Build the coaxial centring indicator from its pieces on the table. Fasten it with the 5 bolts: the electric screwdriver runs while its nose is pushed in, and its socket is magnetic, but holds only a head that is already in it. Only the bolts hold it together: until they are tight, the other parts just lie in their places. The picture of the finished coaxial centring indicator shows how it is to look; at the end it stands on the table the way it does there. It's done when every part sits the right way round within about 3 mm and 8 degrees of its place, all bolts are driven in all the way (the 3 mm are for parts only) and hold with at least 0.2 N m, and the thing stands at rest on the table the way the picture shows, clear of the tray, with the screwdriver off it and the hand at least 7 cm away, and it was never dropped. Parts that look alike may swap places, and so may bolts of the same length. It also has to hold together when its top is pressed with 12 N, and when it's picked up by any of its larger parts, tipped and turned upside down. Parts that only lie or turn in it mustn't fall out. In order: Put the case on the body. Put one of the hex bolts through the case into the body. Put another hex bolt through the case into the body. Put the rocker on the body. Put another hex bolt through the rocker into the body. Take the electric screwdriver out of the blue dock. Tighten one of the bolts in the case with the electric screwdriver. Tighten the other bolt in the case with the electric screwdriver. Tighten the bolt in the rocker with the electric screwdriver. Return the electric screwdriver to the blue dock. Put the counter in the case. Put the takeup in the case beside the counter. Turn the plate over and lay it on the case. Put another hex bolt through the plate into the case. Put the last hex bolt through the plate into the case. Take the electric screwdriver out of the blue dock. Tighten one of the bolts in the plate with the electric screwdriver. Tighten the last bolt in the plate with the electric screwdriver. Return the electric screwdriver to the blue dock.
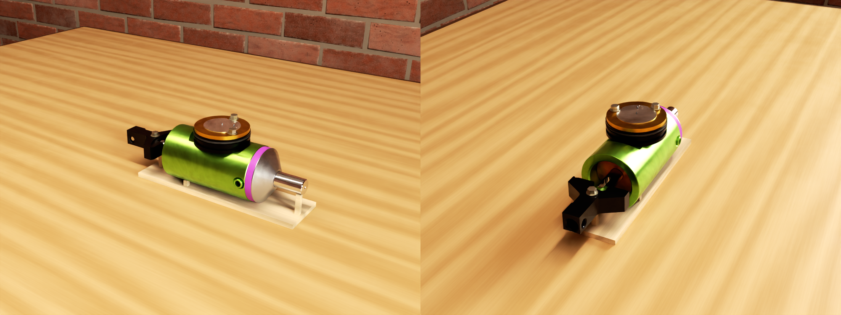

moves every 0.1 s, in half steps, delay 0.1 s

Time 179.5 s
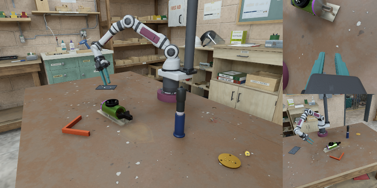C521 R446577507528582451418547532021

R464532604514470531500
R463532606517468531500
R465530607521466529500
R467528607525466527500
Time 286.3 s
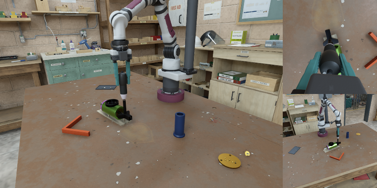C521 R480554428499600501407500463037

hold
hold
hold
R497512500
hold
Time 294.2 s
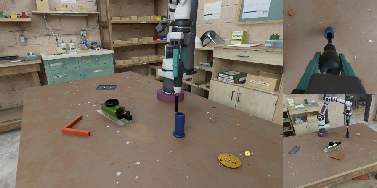C521 R535540402498600501437499423038

R508498496
hold
hold
hold
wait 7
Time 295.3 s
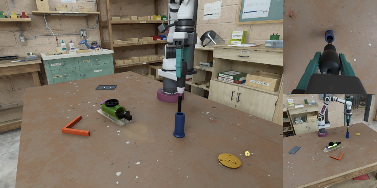C521 R537540401499600500438499421038

hold
R501500498
R502502497
R502510497
R501520498500500497500
R500530500
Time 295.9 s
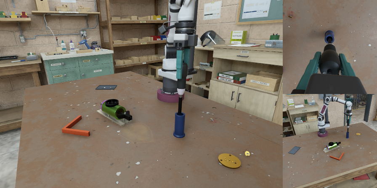C521 R537542401499600500438499421038

R500538500
R502544501
R503546502
R502546501
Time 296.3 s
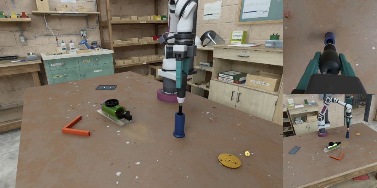C521 R537551401500600500438500421038

R499544502
R499536502
R500526500
R500518500
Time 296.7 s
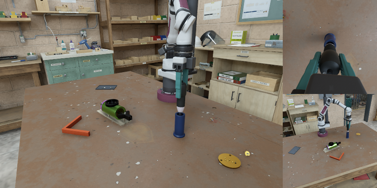C521 R537560401500600500438500421038

R500514500
R500510500
R503508500
R501506498
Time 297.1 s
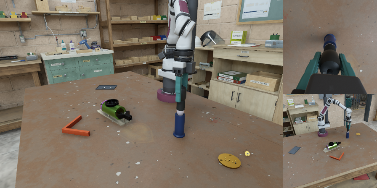C521 R537563401500600500438500421038

R500504500
R500502500500500500500
hold
hold
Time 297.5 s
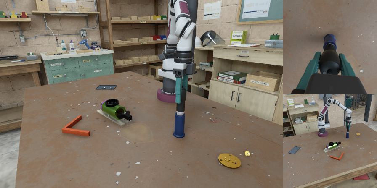C521 R537564401499600500438500421038

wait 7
R501500498500500500523
hold
hold
hold
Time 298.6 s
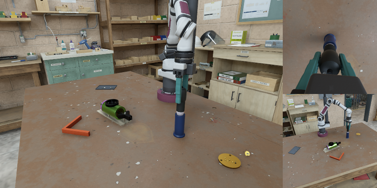C521 R537564401499600501438500421046

hold
hold
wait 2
R500498500
R500486503
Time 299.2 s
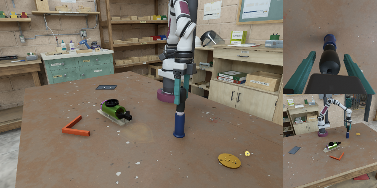C521 R537564401499600500438500421061

R500472503
R499456502
R497442500
R497446500
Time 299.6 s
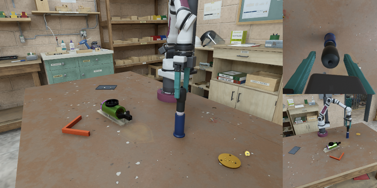C521 R537557401499600500438500421061

R498460499
R500478500
hold
hold
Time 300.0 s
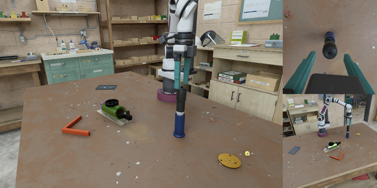C521 R537549401499600500438500421061

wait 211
R500500500498500499463
R505500494498502499500
R514502485498508499500
R528510474496518499500
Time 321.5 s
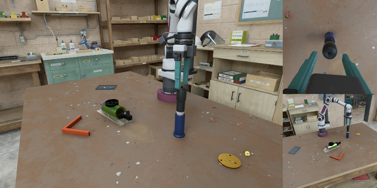C521 R537550401500600500438500422047

R542520462494526498500
R554532453494532498500
R562540447492536497500
R568546446491536495500
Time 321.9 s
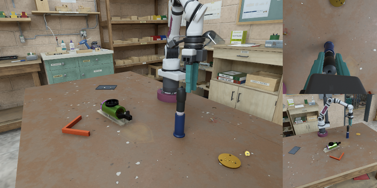C521 R546554393500600497425498434024

R569550447491536495500
R569554450491534495500
R570560453491532495500
R569562455491532495500
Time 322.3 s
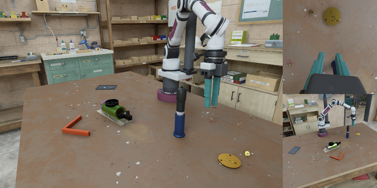C521 R561564382501600492410497456024

R566562458491530495500
R565562459491528495500
R565564459491526495500
R561562464494524495500
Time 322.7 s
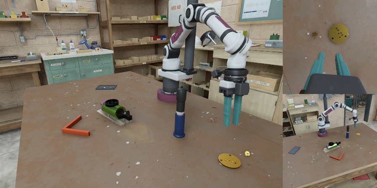C521 R577580372500599486402497480024

R555556472494520495500
R540544481494516495500
R528528487495510496500
R516514492
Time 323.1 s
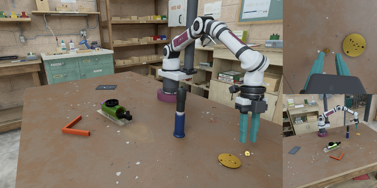C521 R586590368500599483400499493024

hold
hold
hold
hold
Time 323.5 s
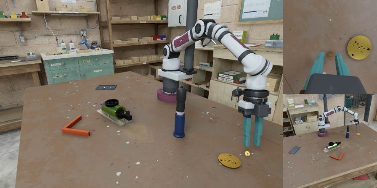C521 R589592367501598482400500495024

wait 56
R500502500
R500506500501500498500
R497510500501498496500
R497518500499494492500
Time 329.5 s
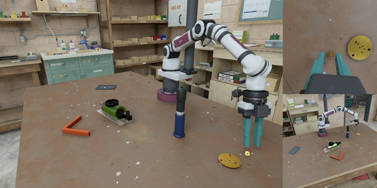C521 R588593367502598482400501495024

R498526499500492490500
R497528498500492490500
R497528498499494492500
R498522499499496494500
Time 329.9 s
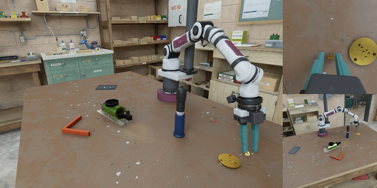C521 R588598366509598483401508489024

R500516500500498497500
R500510500
R498506499
R498504499
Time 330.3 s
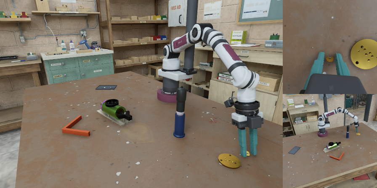C521 R588601366511598483401509488024

hold
R502502501
R502500501500500500490
R500500500
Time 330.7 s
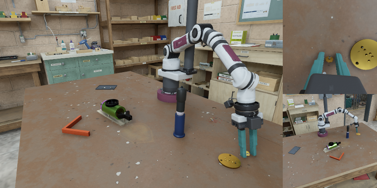C521 R588602366511598483401509488024

hold
hold
hold
R500500500500500500496
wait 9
R500494500
R502486504
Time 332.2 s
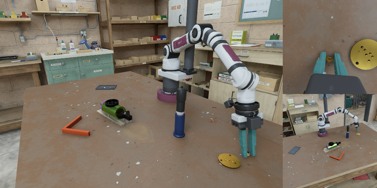C521 R588602366511598483401509488017

R505478514503504500500
R506472528506510502500
R506472551510516503500
R509480570513522505500
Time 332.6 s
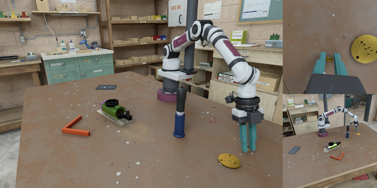C521 R588597369510598484401509492017

R508494587517526508500
R506506593519528508500
R505514585518526506500
R501518570513522505500
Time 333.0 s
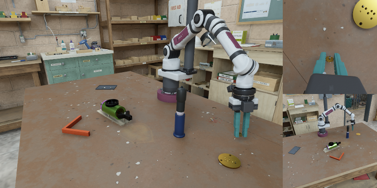C521 R590596389503600493401504513017

R500516548509514505500
R502510530508508503500
R502504514
hold
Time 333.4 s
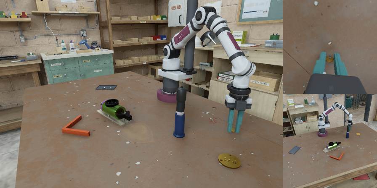C521 R590598398500600499403500522017

hold
hold
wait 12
R503504500
R503506500499500502500
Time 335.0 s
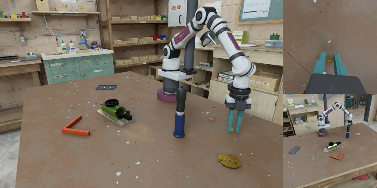C521 R590598398500600500403500523017

R503510500
R502512501
R502510501
R500506500
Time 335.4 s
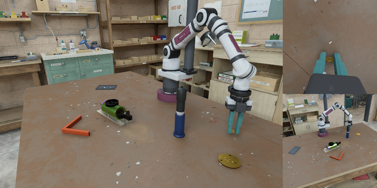C521 R590601398499600499403499523017

R500504500
hold
hold
R500500500
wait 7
R500502500
hold
hold
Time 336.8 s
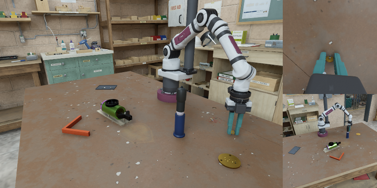C521 R591602398499600499403499523017

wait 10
R502502501500502500514
R502502501500502500506
hold
hold
hold
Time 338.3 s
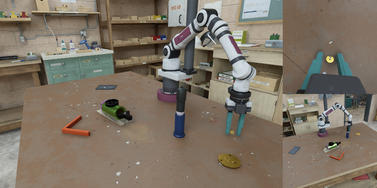C521 R591602398499600499403499524030

hold
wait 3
R498496499500498500500
R498492499501496498500
R498488499505494494500
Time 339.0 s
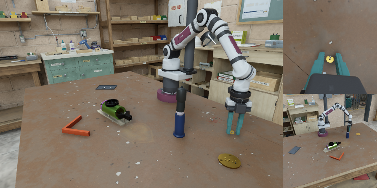C521 R591601398499600499403499523023

R498488499511490489500
R497488498518482481500
R498490496522474472500
R501490493523472467500
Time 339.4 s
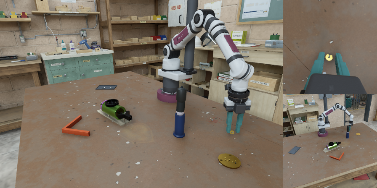C521 R590599398510599510401508513023

R501488493521470466500
R499488494519474469500
R499490494518478474500
R500494497512484481500
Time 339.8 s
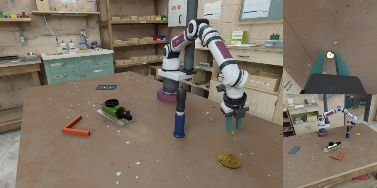C521 R590596396528591529405530496023

R498496499506492489500
R498498499504496495500
hold
hold
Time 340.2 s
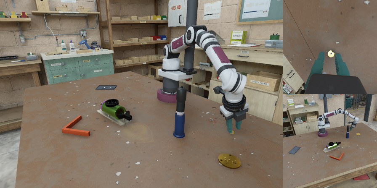C521 R590595396532588536408537492023

hold
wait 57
R500500500500500500485
R500502503500500497500
R500506503499500494500
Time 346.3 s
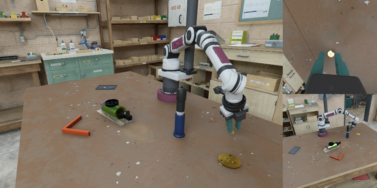C521 R590595396532588536408538492014

R502512501501502493500
R502516501501502488500
R500516503500500487500
R500512503500500490500
